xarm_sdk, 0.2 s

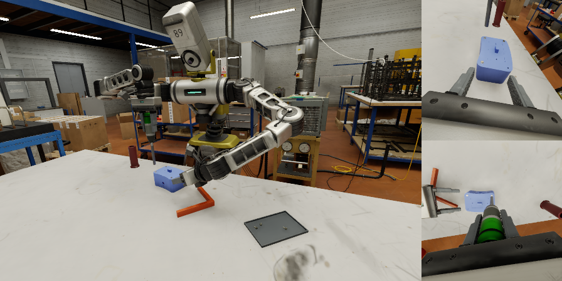R 365 -64 246, 1 0 -100, 3 -100 0, 35. L 374 78 65, -27 -86 -44, -95 30 1, 67. Base. Camera 934 491 406, -86 -44 -28, -44 90 -5
right.set_servo_cartesian([365.2, -64.5, 246.0, -179.9, -0.7, 1.8])
right.set_gripper_position(267)
left.set_servo_cartesian([373.8, 78.4, 64.8, 179.0, -63.8, -106.4])
left.set_gripper_position(516)
base.move(0.0, 0.0, 0.0)

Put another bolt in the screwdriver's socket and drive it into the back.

right.set_servo_cartesian([365.1, -64.4, 246.7, -180.0, -0.7, 1.8])
right.set_gripper_position(189)
left.set_servo_cartesian([401.6, 104.2, 73.6, 176.7, -60.0, -94.0])
left.set_gripper_position(292)
